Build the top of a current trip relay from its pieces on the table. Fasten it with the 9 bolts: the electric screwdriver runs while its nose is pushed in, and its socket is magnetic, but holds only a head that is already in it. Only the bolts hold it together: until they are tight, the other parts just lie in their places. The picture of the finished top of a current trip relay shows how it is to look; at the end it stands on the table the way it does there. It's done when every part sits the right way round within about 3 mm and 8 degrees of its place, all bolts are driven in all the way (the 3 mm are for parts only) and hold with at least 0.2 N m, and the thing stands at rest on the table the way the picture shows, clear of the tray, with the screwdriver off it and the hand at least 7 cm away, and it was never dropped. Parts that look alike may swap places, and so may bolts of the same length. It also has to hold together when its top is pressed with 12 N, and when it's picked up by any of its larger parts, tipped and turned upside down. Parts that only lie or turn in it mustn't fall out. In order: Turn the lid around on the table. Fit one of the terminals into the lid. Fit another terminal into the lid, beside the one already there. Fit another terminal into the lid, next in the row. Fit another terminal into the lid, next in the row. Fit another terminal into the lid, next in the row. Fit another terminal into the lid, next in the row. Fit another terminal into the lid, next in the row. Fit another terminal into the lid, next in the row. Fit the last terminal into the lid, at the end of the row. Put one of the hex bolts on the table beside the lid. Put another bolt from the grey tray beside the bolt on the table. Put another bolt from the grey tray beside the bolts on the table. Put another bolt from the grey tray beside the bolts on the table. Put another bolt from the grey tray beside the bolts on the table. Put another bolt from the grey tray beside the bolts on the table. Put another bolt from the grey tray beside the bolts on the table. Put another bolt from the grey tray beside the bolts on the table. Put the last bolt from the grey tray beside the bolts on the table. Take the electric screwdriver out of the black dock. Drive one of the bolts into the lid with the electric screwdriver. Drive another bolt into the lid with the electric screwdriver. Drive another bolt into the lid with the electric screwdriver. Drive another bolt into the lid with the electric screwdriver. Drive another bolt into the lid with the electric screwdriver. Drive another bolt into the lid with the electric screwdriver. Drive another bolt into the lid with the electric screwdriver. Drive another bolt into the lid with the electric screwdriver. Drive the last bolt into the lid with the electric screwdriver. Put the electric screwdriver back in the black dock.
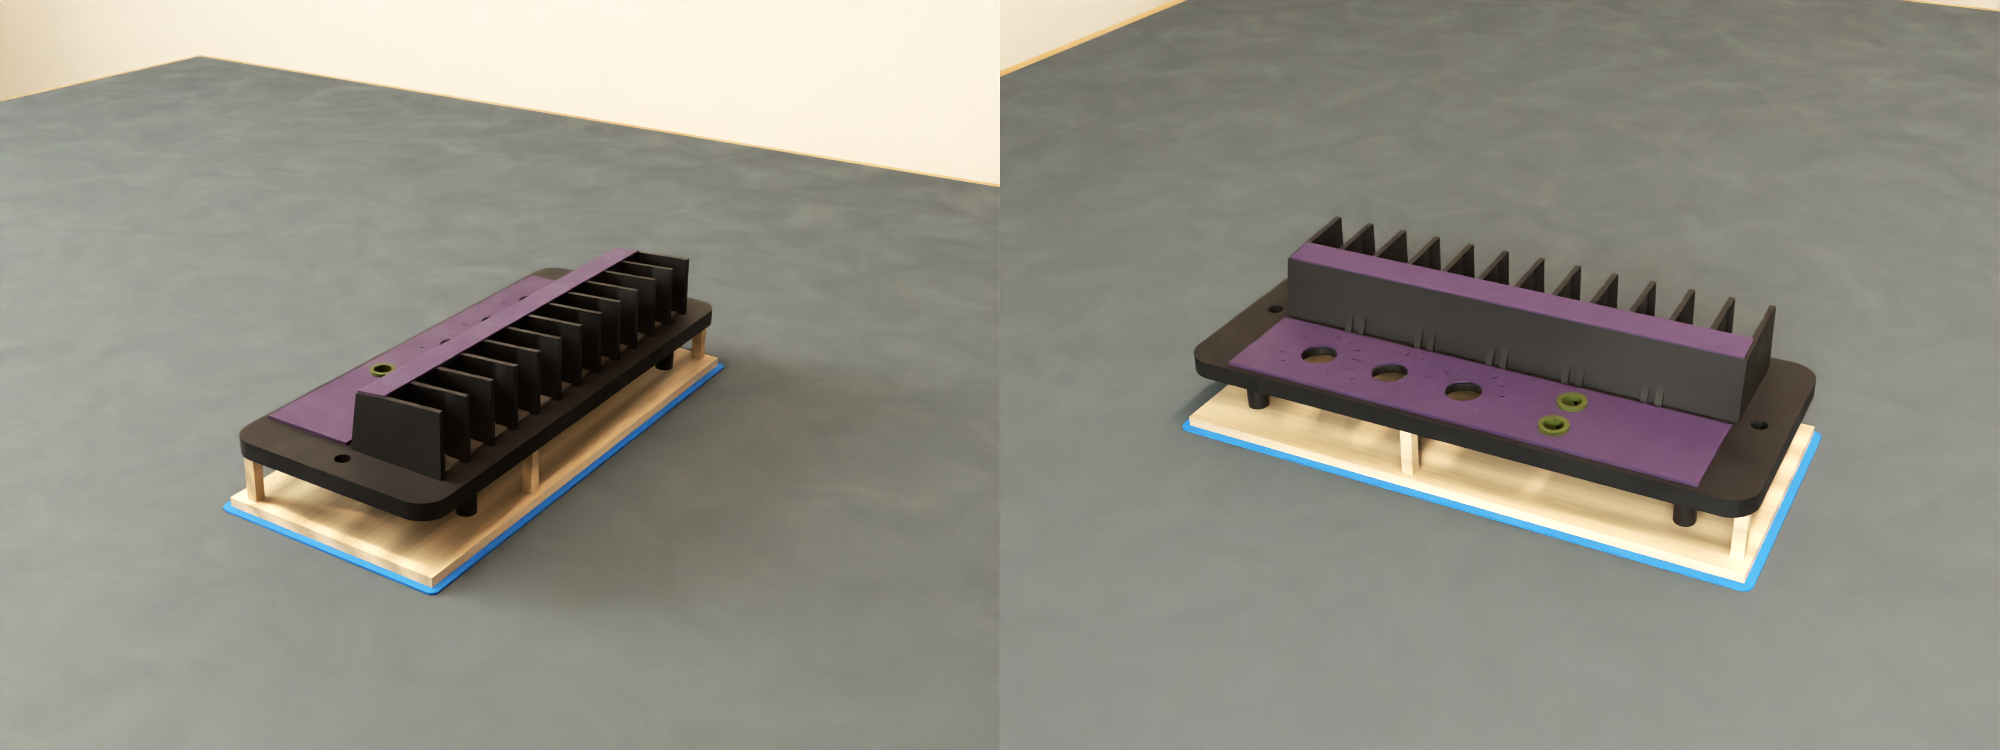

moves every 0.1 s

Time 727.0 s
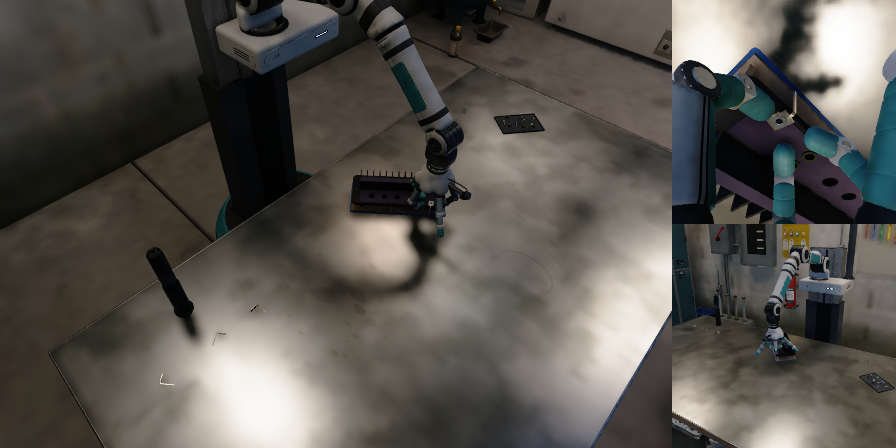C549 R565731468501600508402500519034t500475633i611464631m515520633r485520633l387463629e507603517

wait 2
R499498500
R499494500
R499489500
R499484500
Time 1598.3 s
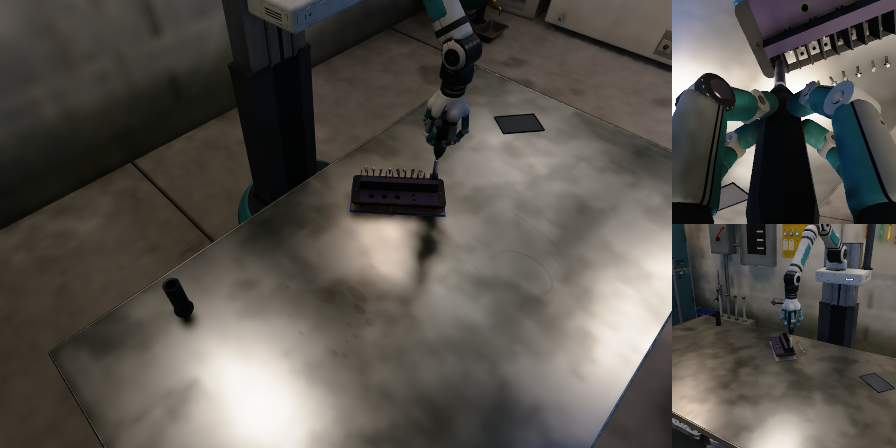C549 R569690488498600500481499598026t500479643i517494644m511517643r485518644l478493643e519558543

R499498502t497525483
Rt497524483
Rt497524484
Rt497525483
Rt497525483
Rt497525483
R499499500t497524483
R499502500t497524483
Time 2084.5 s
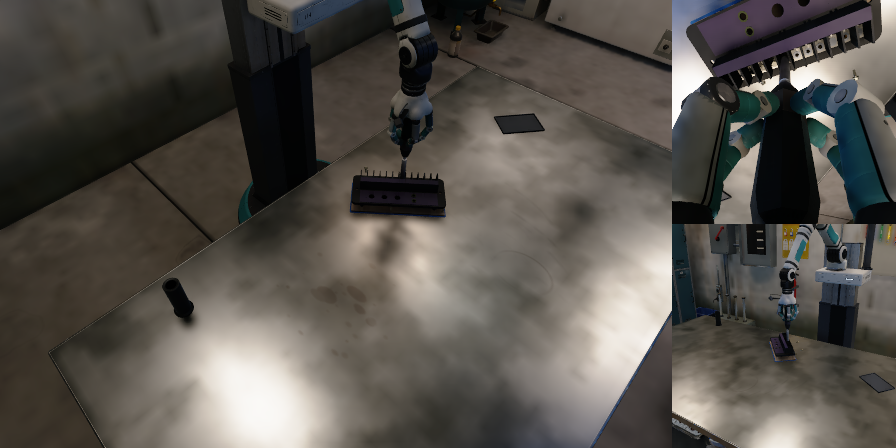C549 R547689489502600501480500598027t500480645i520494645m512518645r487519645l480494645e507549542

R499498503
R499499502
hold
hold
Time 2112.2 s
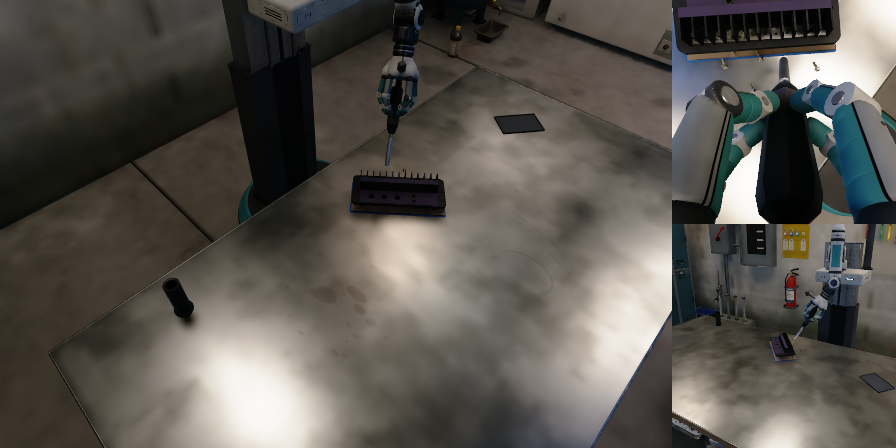C549 R542693525488584447451542576027t500480646i520494646m513519646r487518647l481494646e523542570

R509479473511518482500t499514492
R505485477509514486500i474519479l525505484
R503491481506510491500r529478476
R500496487503505495500
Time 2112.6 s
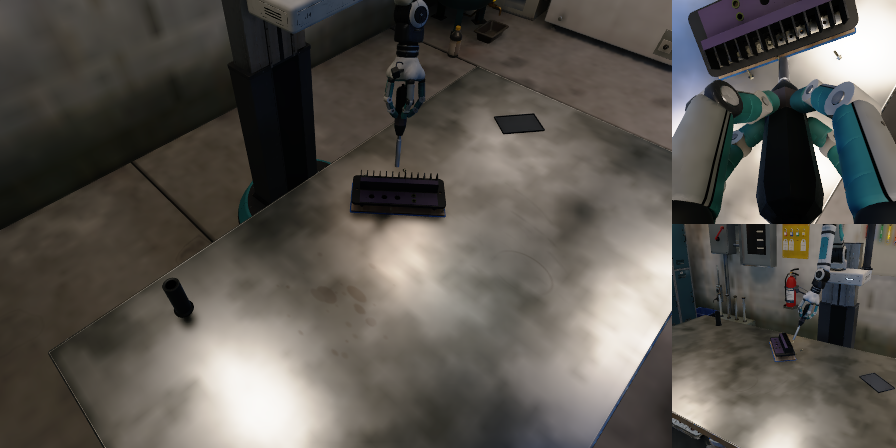C549 R545687514497592461479537590027t500480646i520494646m513519646r487519647l481494646e512537565

R499498493i473520477m478473476r529477474l526505483
R498499498t500515492i472520477
Rr529476474l527505483
hold
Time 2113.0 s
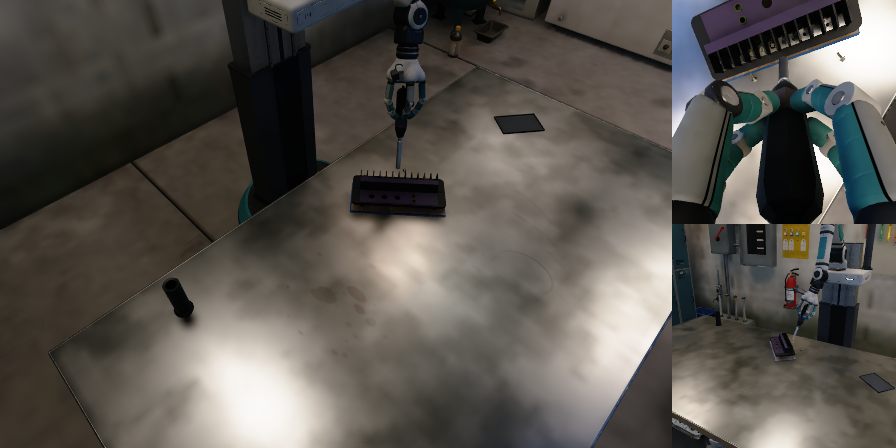C549 R545687513497592462479537591027t500480646i520494646m513519646r487519647l481494646e511537564

hold
hold
Rl526505483
hold
hold
Rr529477474
hold
hold
hold
Rl526504483
hold
hold
hold
hold
hold
hold
hold
hold
Rt500514493
hold
hold
hold
Rr529477475l525504484
hold
hold
hold
hold
Ri473519478
Rm478474477
hold
hold
hold
hold
hold
hold
hold
Rl525504485
hold
Rr528478476
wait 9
Rl524505485
hold
hold
hold
hold
hold
hold
hold
Rl524504485
hold
hold
Rm477474477
hold
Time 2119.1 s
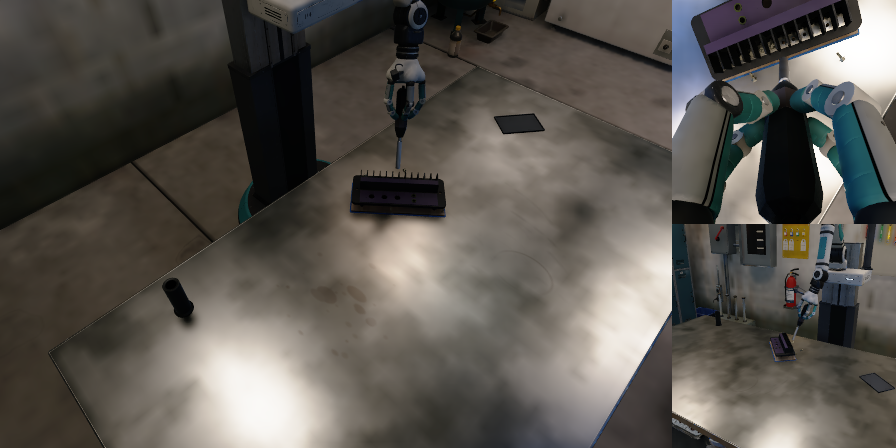C549 R545687513497592462479537590027t500480646i520494646m513519646r487519647l481494646e511537564

hold
hold
hold
hold
Rt500513493
hold
hold
Rt500514493
Rm477474476
Ri472519477l524505485
hold
hold
Ri473519478
hold
Rm478474477
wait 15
R496500504499498502500r528478477
R493503510497494504500
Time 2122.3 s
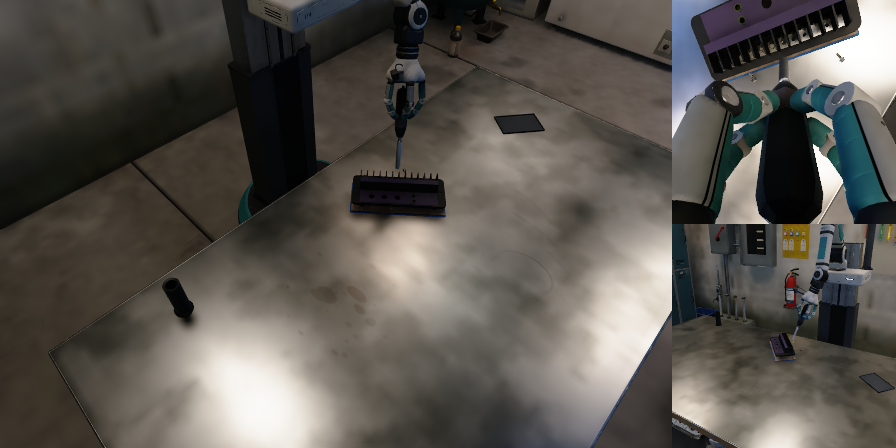C549 R545687513497592461479537590027t500480646i520494646m513519646r487519647l481494646e512537564

R489506518495489508500
R485508524494484511500
R482512530492480514500t501513493
R480516533491478515500l523505486
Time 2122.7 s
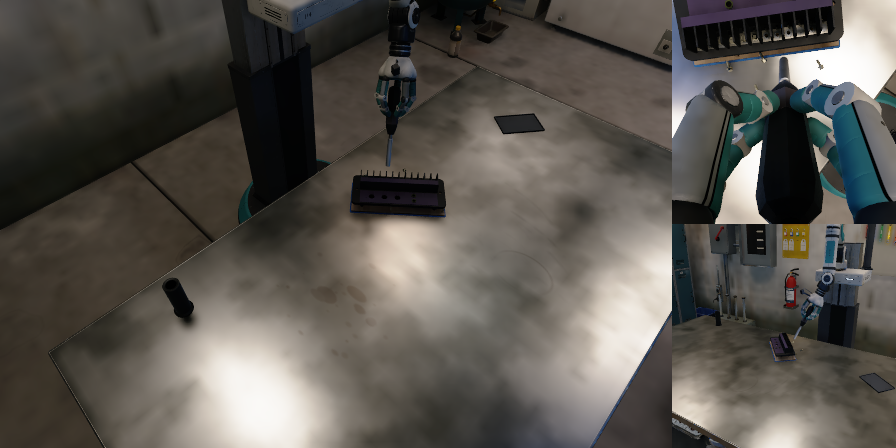C549 R540690521493588454458540581027t500480646i520494646m513519646r487519647l481494646e517539568

R477518534491478515500
R474518534492479515500
R475517531493480514500m478474476r528478476l524505485
R478515526493482513500
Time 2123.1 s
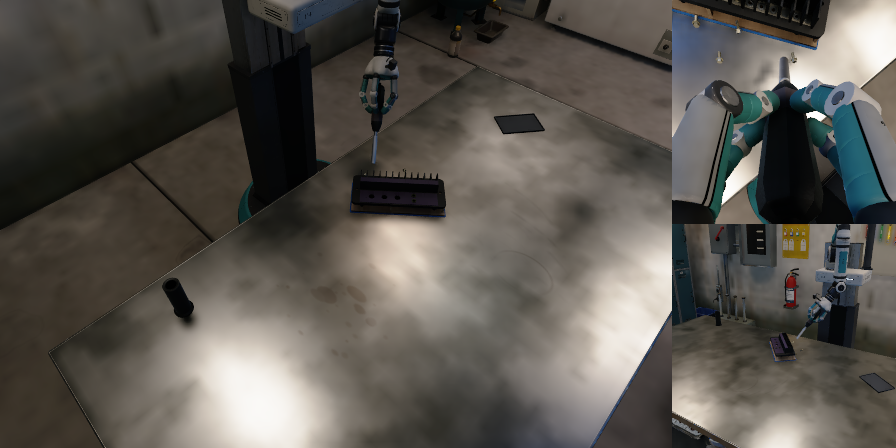C549 R529699536492578438423535554027t500480646i520494646m513519646r487519647l481494646e531548576

R483511519495486510500
R488506512497491506500i472519477
R492502506t501514493
R496500502499499501500
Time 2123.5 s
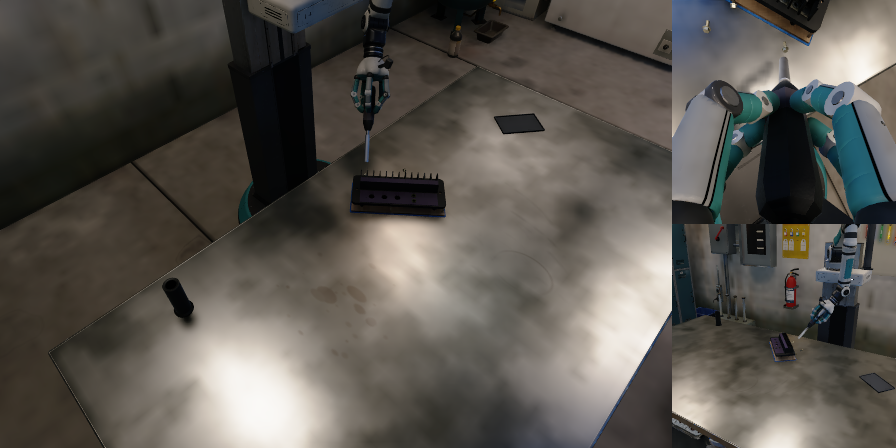C549 R524703542494574433413529540027t500480646i520494646m513519646r487519647l481494646e538555581

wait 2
Rt501513493
Rt501513493i473519478
Rt501513493r528478477
Rt501513493
Rt501513493
Rt501513493
Rt501513493
Rt501513493
Rt501513493
Rt501513493
Rt501513493
Rt501513493
Rt501513493
Rt501513493
Rt501513493
Rt501513493
Rt501513493
Rt501513493
Rt501513493
Rt501513493
Rt501513493
Rt501513493
Rt501513493
Rt501513493
Rt501513493
Rt501513493
Rt501513493
Rt501513493
Rt501513493
Rt501513493
Rt501513493
Rt501513493
Rt501513493
Rt501513493
Rt501513493l523505485
Rt501513493
Rt501513493
Rt501513493i472519477l523505486
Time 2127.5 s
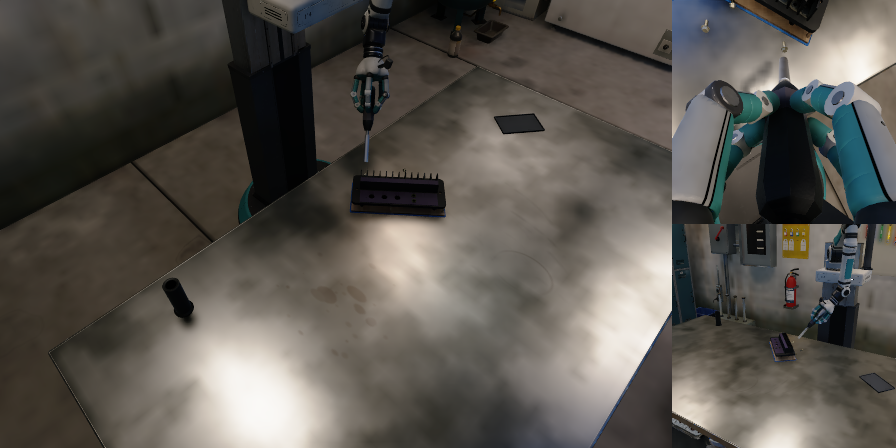C549 R524703542494574433413529540027t500480646i520494646m513519646r487519647l481494646e538555582

Rt501513493
Rt501513493
R498499499t501513493
R497499497t501513493
R496500493t501513493
R494502491t501513493
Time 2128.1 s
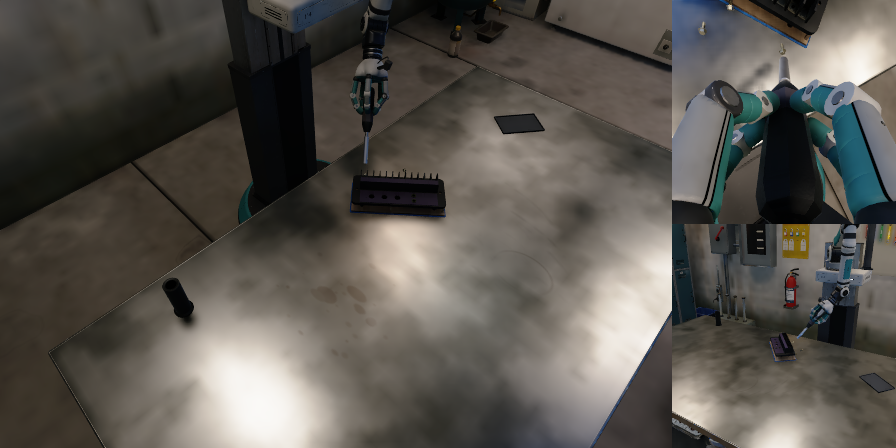C549 R523703540494574433413529540027t500480646i520494646m513519646r487519647l481494646e538556580

R493503489t501513493
R492503489t501513493
R492503488t501513493
R492504489t501513493
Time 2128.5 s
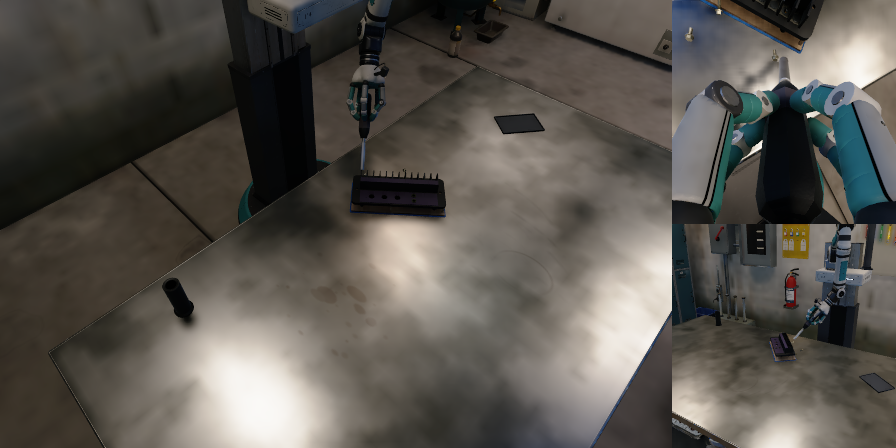C549 R521705534494574433413529540027t500480646i520494646m513519646r487519647l481494646e538558573

R493504491t501513493
R494504494t501513493
R496505496t501513493
R498506498t501513493
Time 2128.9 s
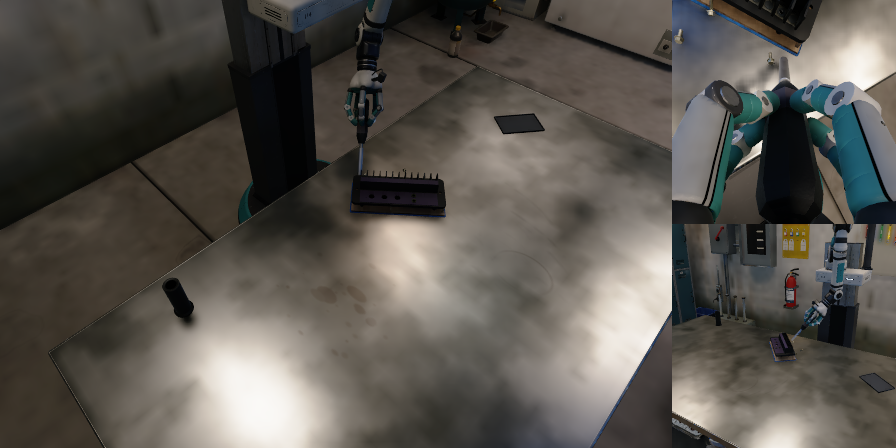C549 R519708532494574433413529540027t500480646i520494646m513519646r487519647l481494646e538561568

R499505500t501513493
R500502501t501513493
R502500501t501513493
R502499501t501513493
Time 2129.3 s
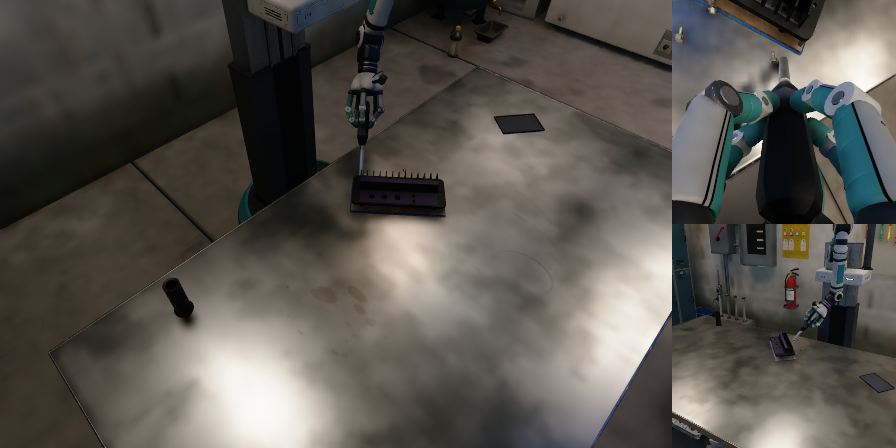C549 R520710532494574433413529540027t500480646i520494646m513519646r487519647l481494646e539563568

R502499501t501513493
R502499502t501513493
R502499502t501513493
R502498502t501513493
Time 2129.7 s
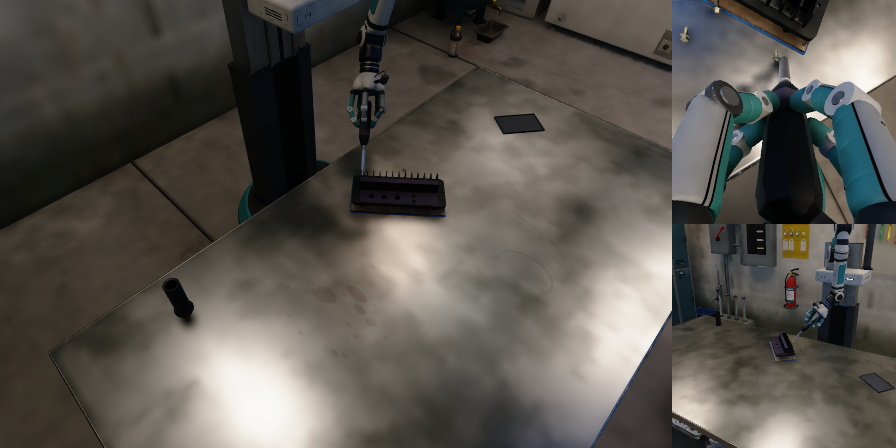C549 R521710533494574433413529540027t500480646i520494646m513519646r487519647l481494646e540563569

R501498501t501513493
R501498501t501513493
R501498501t501513493
R502498501t501513493
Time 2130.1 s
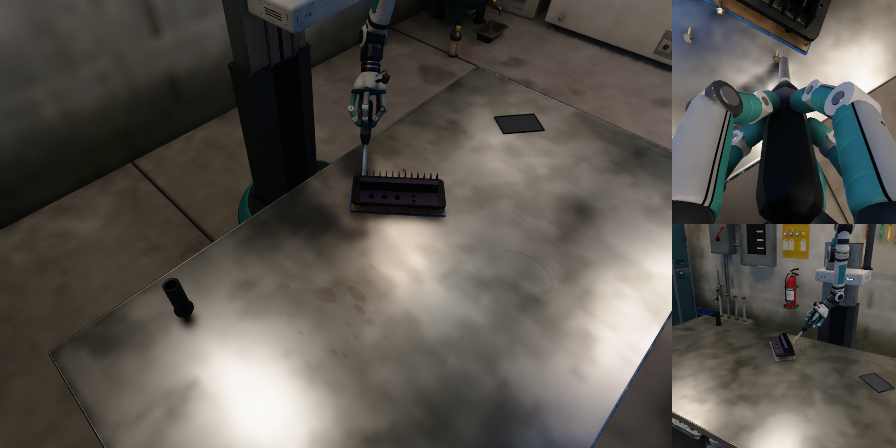C549 R522710533494574433413529540027t500480646i520494646m513519646r487519647l481494646e540563570

R501499501t501513493
Rt501513493
R499499501t501513493
Rt501513493
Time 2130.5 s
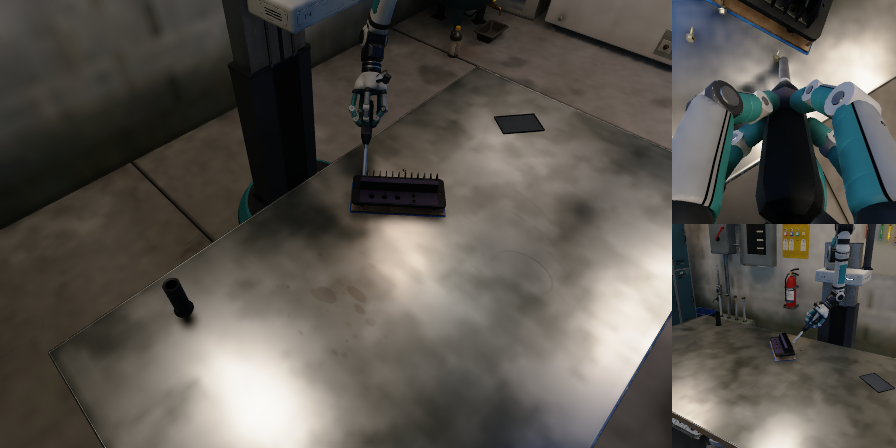C549 R523710533494574433413529540027t500480646i520494646m513519646r487519647l481494646e540563571

R499498501t501513493
R498498501t501513493
R497496501t501513493
R496493500t501513493
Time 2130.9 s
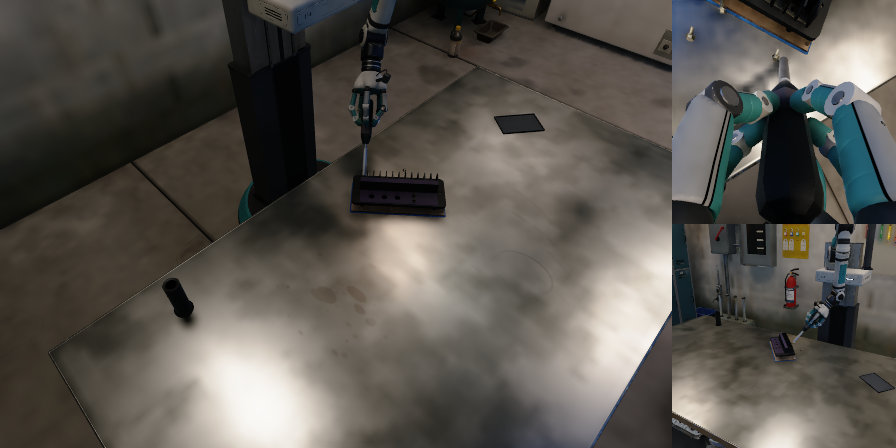C549 R523709534494574433413529540027t500480646i520494646m513519646r487519647l481494646e540563571

R497491500t501513493
R498491500t501513493
R498494501t501513493
Rt501513493
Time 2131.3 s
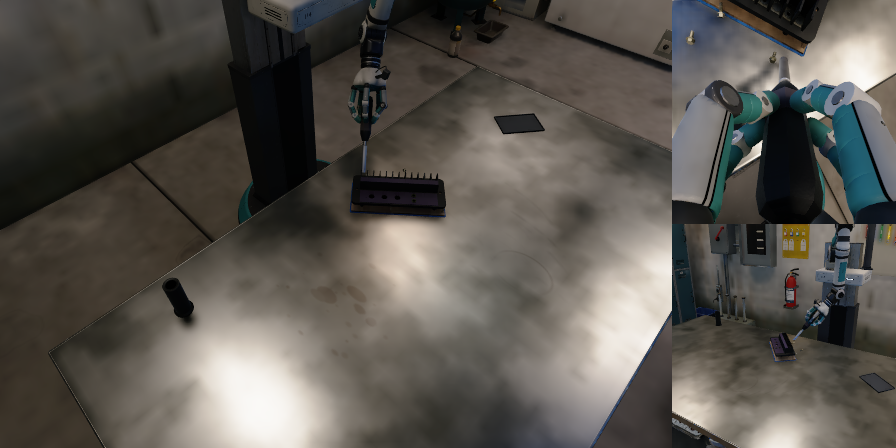C549 R522706534494574433413529540027t500480646i520494646m513519646r487519647l481494646e538560571

R499498500t501513493
Rt501513493
Rt501513493l523506486
Rt501513493
R500502506498499501500t501513493
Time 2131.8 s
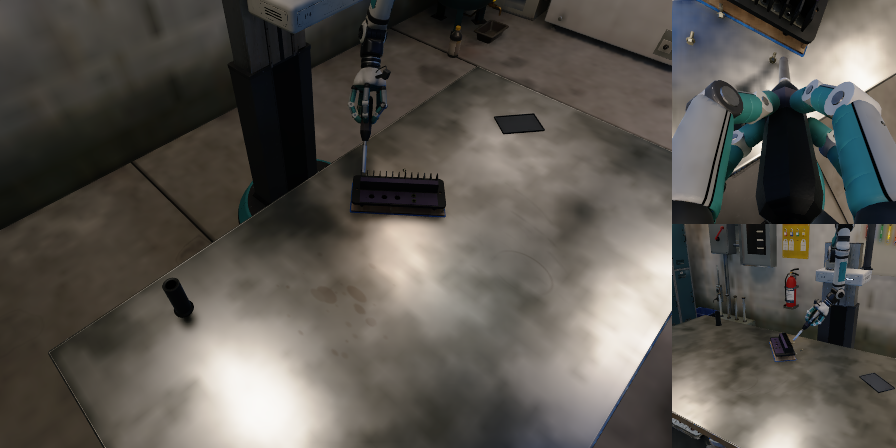C549 R522706534494574433413529540027t500481646i520494646m513519646r487519647l481495646e538559571

R503506514494498503500t501513493
R507511523489496505500t501513493l523505486
R509516530486494508500t501513493
R508517530486495508500t501513493
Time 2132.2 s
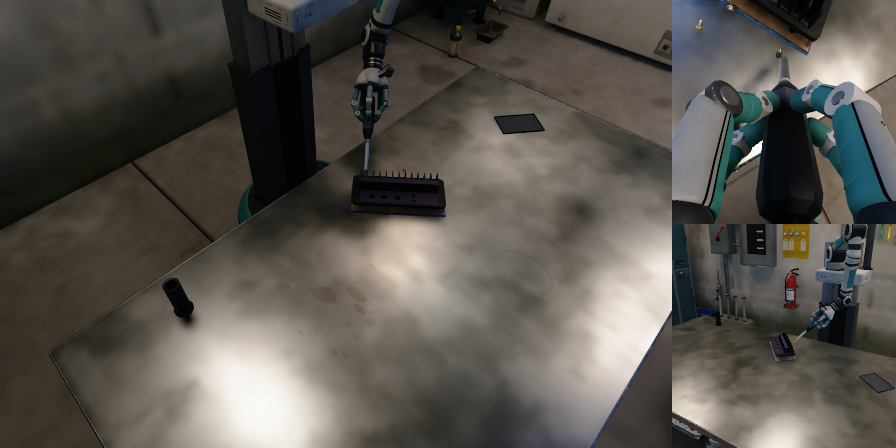C549 R525711542493563423409528531027t500481646i520494646m513519646r487519647l480494646e549572589

R506513523488496506500t501513493
R503508514492497503500t501513493
Rt501513493
Rt501513493
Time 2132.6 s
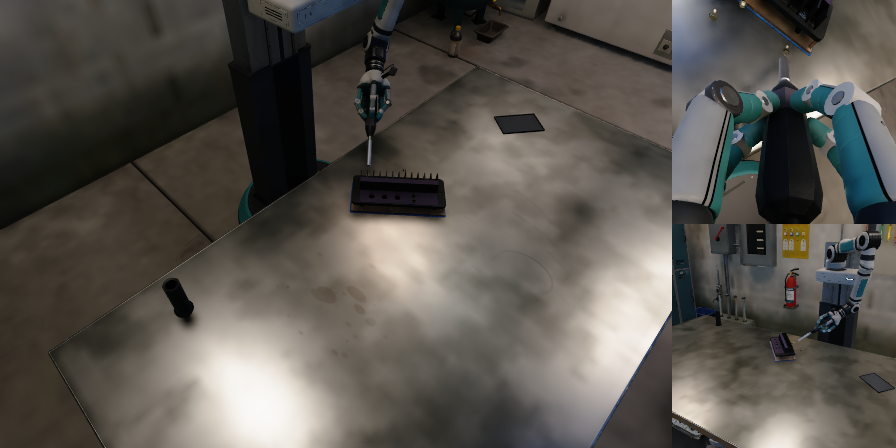C549 R527715549493552415406526524027t500481646i520494646m513519646r487519647l480494646e553583604

Rt501513493
Rt501513493
Rt501513493
Rt501513493
Rt501513493
Rt501513493
Rt501513493
Rt501513493
Rt501513493
Rt501513493
Rt501513493
Rt501513493
Rt501513493
Rt501513493
Rt501513493
Rt501513493
Rt501513493
Rt501513493
Rt501513493
Rt501513493
Rt501513493
Rt501513493
Rt501513493
Rt501513493
Rt501513493
Rt501513493
Rt501513493
Rt501513493
Rt501513493
Rt501513493
Rt501513493
Rt501513493
R499500500499500501500t501513493
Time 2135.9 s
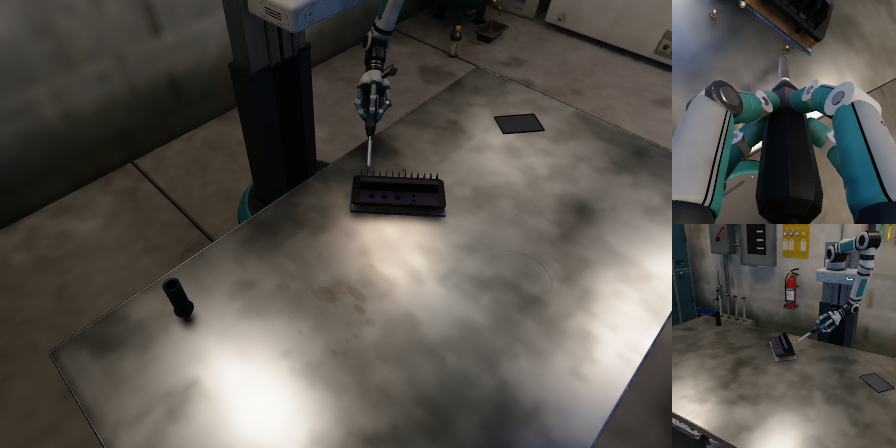C549 R527715549493553415406526524027t500481646i520494646m513519646r487519647l480494646e553583603

R498506501495499501500t501513493
R497514501490499501500t501513493
R496522502486498501500t501513493
R496527502483498501500t501513493
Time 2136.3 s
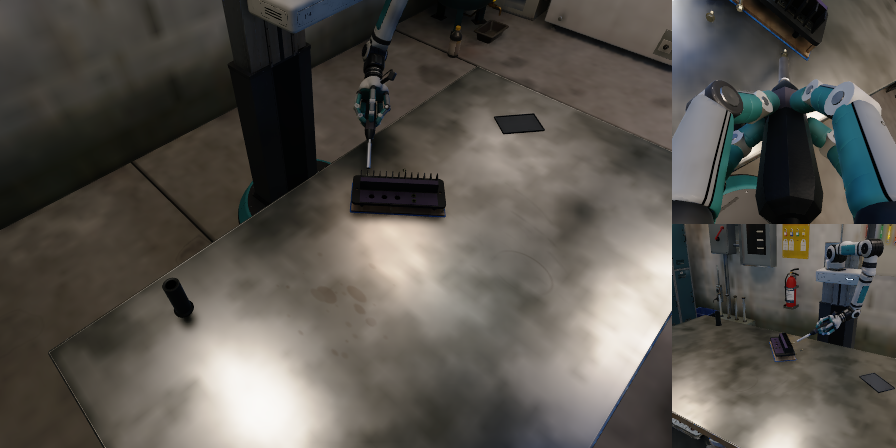C549 R527721549494541409406527519027t500480646i520494646m513519646r487519647l480494646e555596609

R495522500486498501500t501513493
R495513497492499501500t501513493
R497505495t501513493
R499502495t501513493
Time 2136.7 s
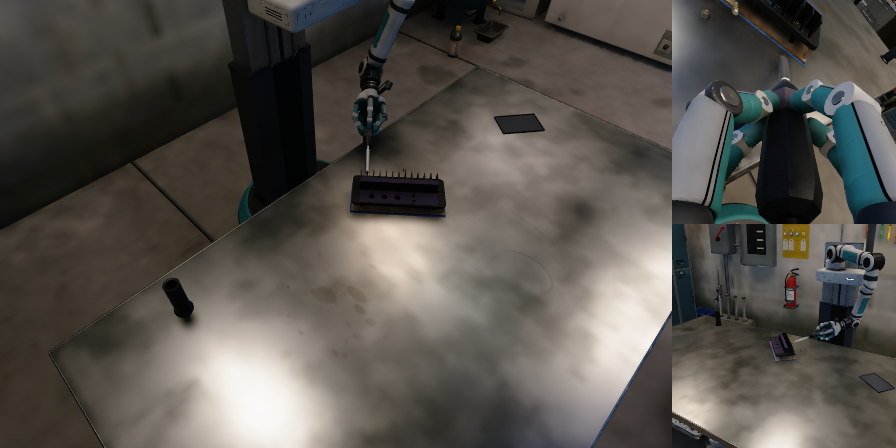C549 R525727548495528404405528513027t500481646i520494646m513519646r487519647l480494646e555612612

R500500497t501513493
Rt501513493
Rt501513493
Rt501513493
Rt501513493
Rt501513493m478473476
Rt501513493
Rt501513493
Rt501513493
Rt501513493
Rt501513493
Rt501513493
Rt501513493
Rt501513493
Rt501513493
Rt501513493
Rt501513493
Rt501513493
Rt501513493
Rt501513493
Rt501513493
Rt501513493
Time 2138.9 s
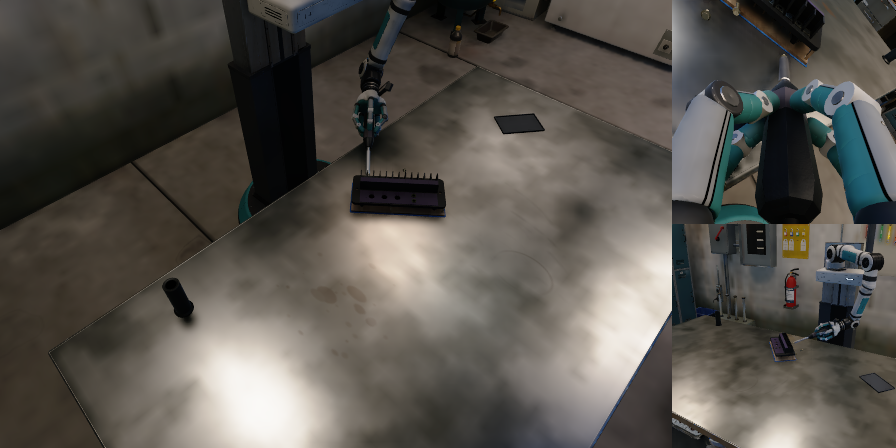C549 R525728547495529404405529513027t500480646i520494646m513519646r487519647l480494646e555612611

R499499500499500499500t501513493
R498500500t501513493
R498501499t501513493
R498500497t501513493
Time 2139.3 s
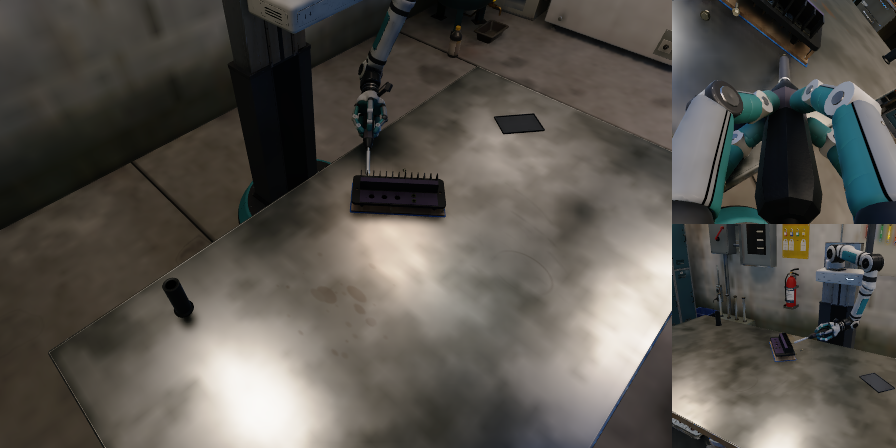C549 R525728547495528404405529513027t500481646i520494646m513519646r487519647l480494646e555613611

R498500495t501513493
R498499494t501513493
R498499493t501513493
R499499493t501513493
